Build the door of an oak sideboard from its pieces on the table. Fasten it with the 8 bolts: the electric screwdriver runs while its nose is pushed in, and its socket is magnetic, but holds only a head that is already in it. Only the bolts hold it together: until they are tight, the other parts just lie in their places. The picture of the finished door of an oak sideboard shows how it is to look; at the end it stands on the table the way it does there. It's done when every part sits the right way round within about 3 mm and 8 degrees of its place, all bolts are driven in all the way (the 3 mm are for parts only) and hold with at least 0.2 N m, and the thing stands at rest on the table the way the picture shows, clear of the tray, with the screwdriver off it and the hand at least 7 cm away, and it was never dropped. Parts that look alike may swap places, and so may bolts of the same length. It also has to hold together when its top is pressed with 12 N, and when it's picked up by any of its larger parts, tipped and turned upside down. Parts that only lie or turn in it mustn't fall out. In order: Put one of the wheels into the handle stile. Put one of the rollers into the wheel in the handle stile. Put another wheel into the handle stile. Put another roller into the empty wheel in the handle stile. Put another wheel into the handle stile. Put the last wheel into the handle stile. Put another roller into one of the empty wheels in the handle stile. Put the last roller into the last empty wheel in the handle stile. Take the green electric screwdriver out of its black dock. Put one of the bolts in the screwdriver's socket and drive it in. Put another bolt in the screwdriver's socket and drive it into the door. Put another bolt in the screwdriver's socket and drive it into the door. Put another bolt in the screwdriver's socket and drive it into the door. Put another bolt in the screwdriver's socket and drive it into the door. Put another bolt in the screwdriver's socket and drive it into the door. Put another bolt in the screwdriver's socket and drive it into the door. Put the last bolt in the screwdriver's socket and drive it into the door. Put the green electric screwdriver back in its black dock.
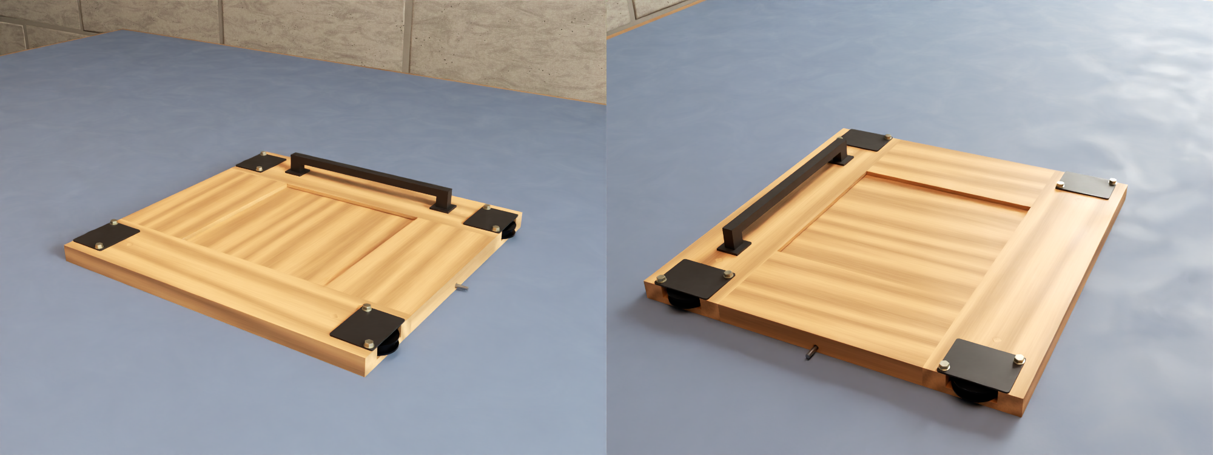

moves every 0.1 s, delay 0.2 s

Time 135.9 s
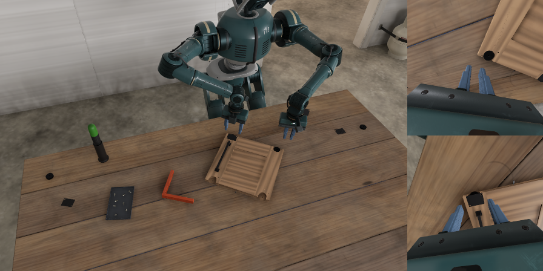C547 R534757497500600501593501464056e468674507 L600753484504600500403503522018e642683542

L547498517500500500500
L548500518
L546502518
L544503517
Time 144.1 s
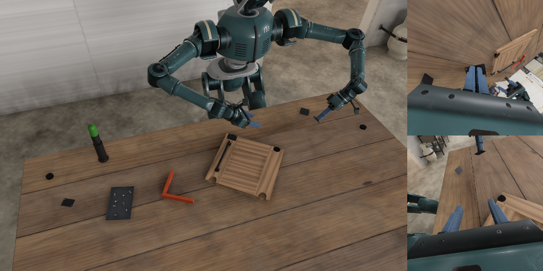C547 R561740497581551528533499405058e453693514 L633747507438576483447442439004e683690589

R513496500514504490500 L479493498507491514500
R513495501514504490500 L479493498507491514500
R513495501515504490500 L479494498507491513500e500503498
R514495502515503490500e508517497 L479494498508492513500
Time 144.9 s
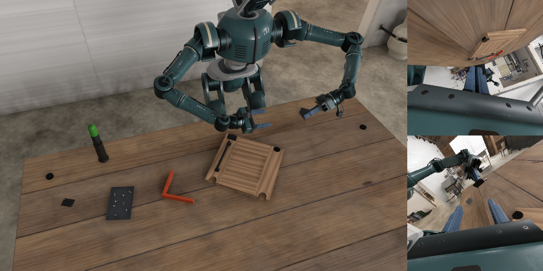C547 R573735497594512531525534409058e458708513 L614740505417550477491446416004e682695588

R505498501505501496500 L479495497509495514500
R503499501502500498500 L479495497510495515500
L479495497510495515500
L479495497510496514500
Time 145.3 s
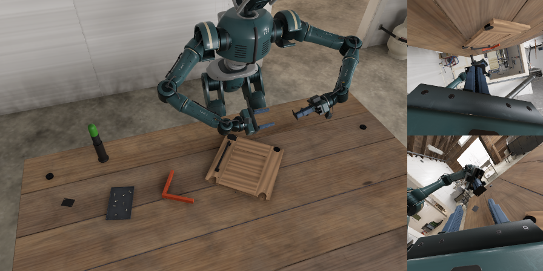C547 R576734498595499530528544414058e461713513 L604737503410535475508458409004e681699585

L478495497509497514500
L479496497510497514500
L479496496510498514500
L481497496509499513500
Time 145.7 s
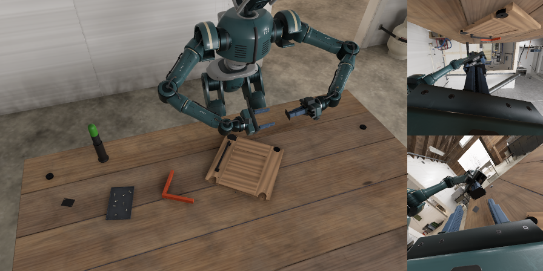C547 R576734498595499531528544415058e461714513 L595735502405518474521476405004e679705582

L483498497508499512500
L487498498505499509500
L492499499503499505500
L496500499502500502500
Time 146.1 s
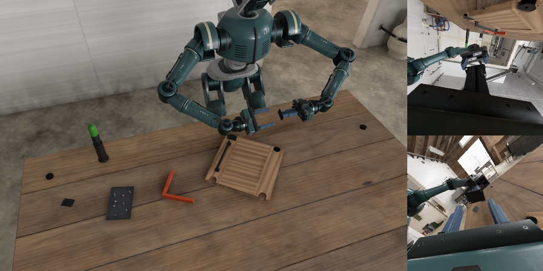C547 R576734498595499531528544415058e461713513 L587733500404503473527495404004e675711579

hold
L500500500
hold
hold
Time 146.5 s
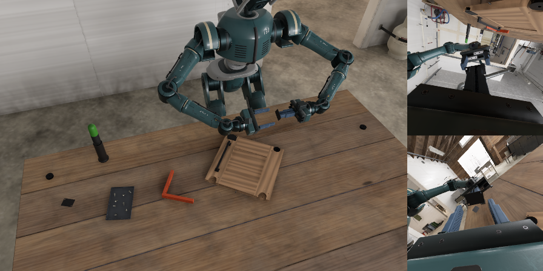C547 R576734498595499531528544415058e461713513 L584733499404499473527499404004e674713578

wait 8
R502500500
R505499501500501499500
R509499503
R512501505500501498500
R513501505500501498500
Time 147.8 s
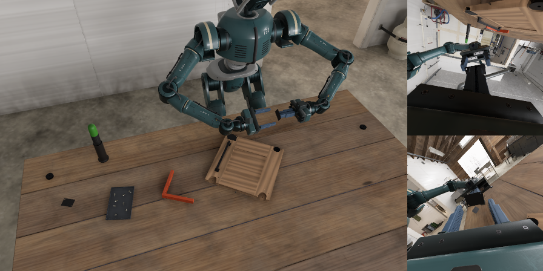C547 R578733498595498530528543414058e462714513 L584733499404499473527499404004e674713578

R512501504
R508500503500501499500
R505500502
hold
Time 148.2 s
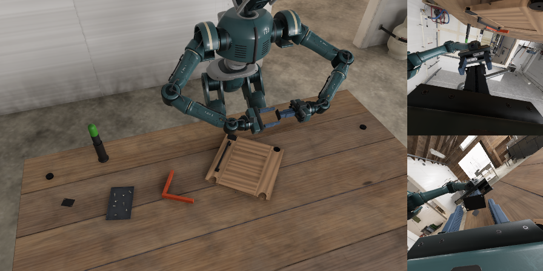C547 R583734500596496529528543414058e465717513 L584733499404499473527499404004e674713578

hold
R500500500500500500476
hold
hold
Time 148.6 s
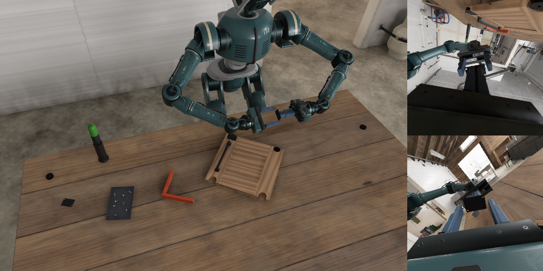C547 R584734501596495528527543414058e466717513 L584733499404499473527499404004e674713578

hold
R500500500
hold
hold
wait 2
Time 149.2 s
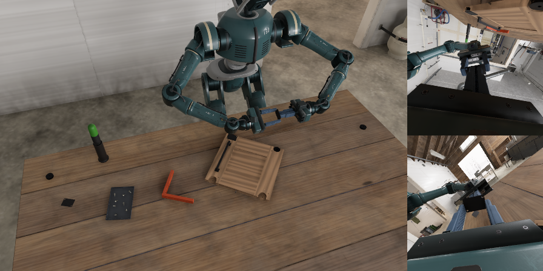C547 R584734500596495528527543414045e466717513 L584733499404499473527499404004e674713578

hold
L500500500500500500514
hold
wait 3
L503500502
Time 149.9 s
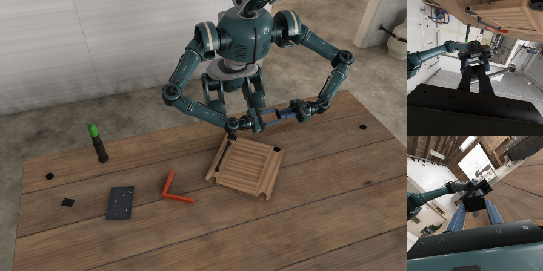C547 R584734500596495528527543414045e466717513 L584733499404499473527499404018e674713578

L508500503
L514500505
L518500506
L517500505
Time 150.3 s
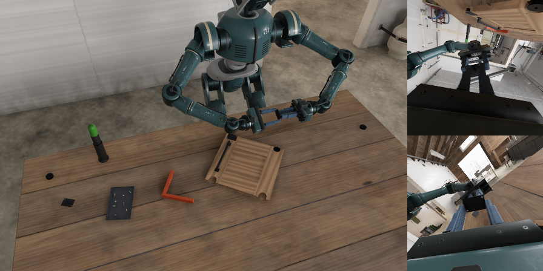C547 R584734500596495528527543414045e466717513 L587733500404499473527499404018e675713579

L513500503
L508500502
hold
hold
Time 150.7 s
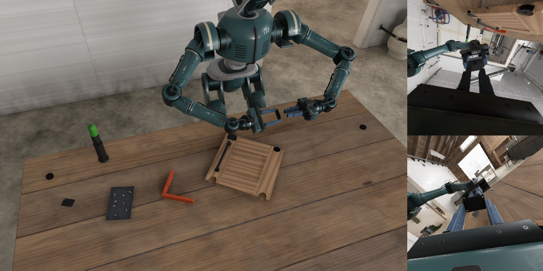C547 R584734500596495528527543414045e466717513 L594733502404499473527499404018e677711583

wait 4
L500500500500500500524
R500501499501500502500 L503498500500500498500
R501501498503500504500 L509496501500500496500
R501501497505500507500 L517495503501500492500
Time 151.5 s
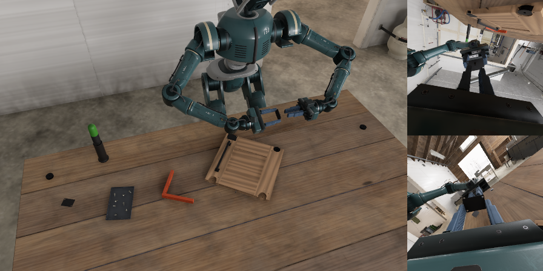C547 R584734500596496528527543414045e466717512 L594733502404500473527499404026e677710584

R502503497506500511500 L524496505501500489500
R501504495508501513500 L532496507501500486500
R501504494509502515500 L538497507502501484500
R500505494509502516500 L541500505502501482500
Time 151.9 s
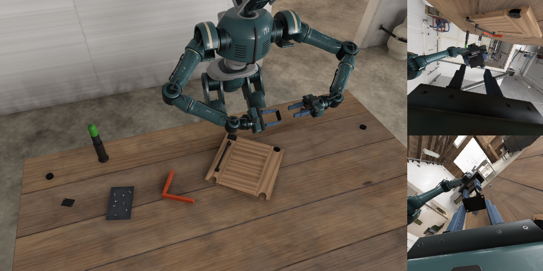C547 R585734499596504528522551417045e466713510 L601731504404510473527497404042e680705587

R501506495509502516500 L543504504502502482500
R501507495509503516500 L544507505502502482500
R502507495509504516500e511468491 L544509506502502483500
R501507496509505516500 L544509506502502483500e502485505
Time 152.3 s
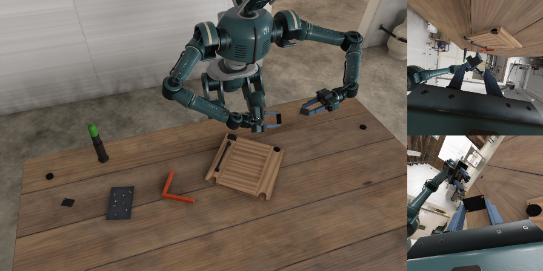C547 R585736497594522527506566425045e468701506 L618731506410536475524493403042e683694593

R501507496508505515500 L543509505502502482500
R500507495508505515500 L542509505502502482500
R501508495508506516500 L542512507503503483500
R501507496508507516500 L543511507503503483500
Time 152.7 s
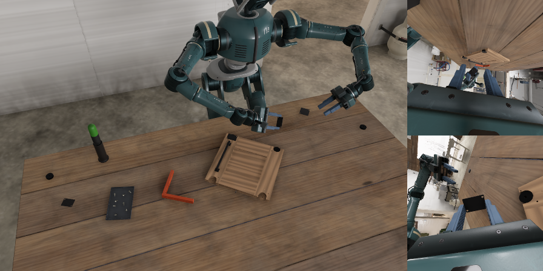C547 R586739495588540525485574435045e474687503 L637735509422559478519489402042e684688595

R501507497507508515500 L542511507503503482500
R501507496507508515500 L541512507503503483500
R502507496507508515500 L541512506503503483500
R502507496506509515500 L541514507503503483500
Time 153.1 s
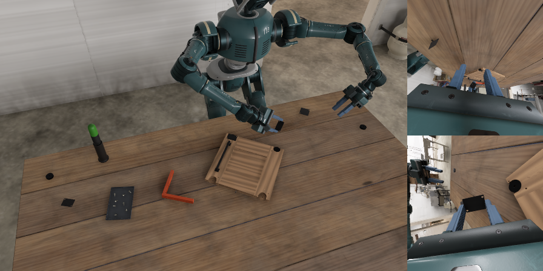C547 R587742493579557522461575447045e482675502 L656741512440578484512490401042e684686596

R501508497506509515500 L540514508503504483500
R501508497505510514500e524484504 L540515507504504483500e498494494
R501508497505510514500e522488504 L541517506504504482500
R501508496505511514500e523489505 L539520505504504482500
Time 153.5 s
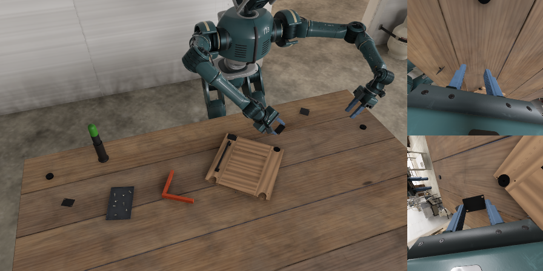C547 R588746491565573519435567463045e497662503 L676748516463593492504493400042e684684594

R501507496504511514500e524490505 L535522505504503484500
R501508496503511514500e524492505 L530521504504503486500
R502508496503512514500e525494505 L525519502504503487500
R501508496503513514500e524496506 L516515501503502491500
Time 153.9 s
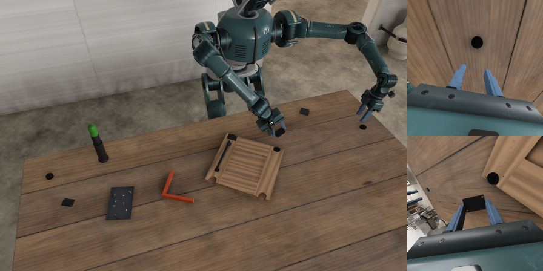C547 R589749489553584515420555477045e505659505 L691756518485599498498498400042e683684591

R500507496502513514500e522498506 L509510501501501494500
R501507497501513513500e522500505 L504505500
R502508496500513513500e522502504
R501509496500513513500e521505504
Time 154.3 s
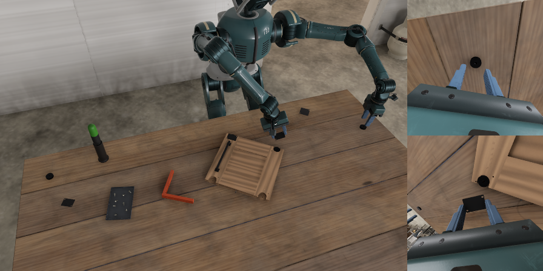C547 R589753487536593510407537495045e515657507 L699763519499600503495503400042e682685587

R501509497500513513500e520507504
R500509498499513512500e519509504
R501508498498513512500e518510503
R501507498498512511500e516510502
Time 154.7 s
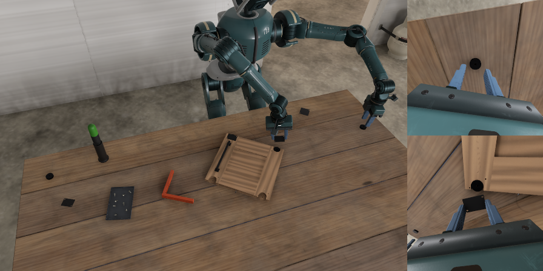C547 R590757485518598504403518514045e524659509 L700764519500600503495503400042e682685587

R500506498498511509500e513510502
R500505498499508506500
R500503499499504504500e505506500
R500501500499502502500
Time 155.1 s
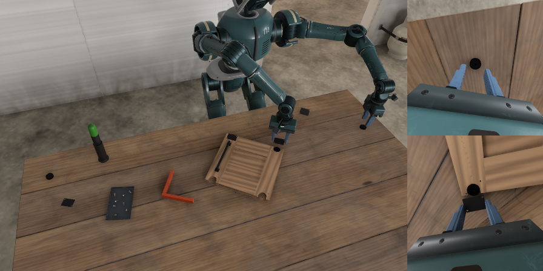C547 R590760484503600500405503532045e531663510 L700764519500600503495503400042e682685587

hold
hold
hold
hold
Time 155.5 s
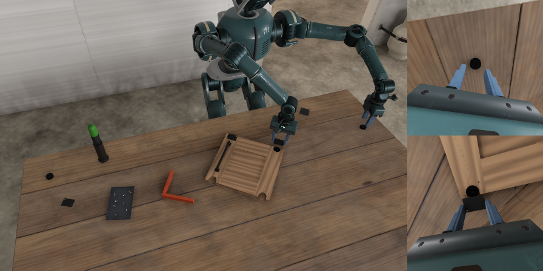C547 R590761483499600499407499536045e533665510 L700764519499600503495503400042e682685587

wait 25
R500500499
R499501497
R498503494e496507496
R497505491499500501500e493512493
R496507489
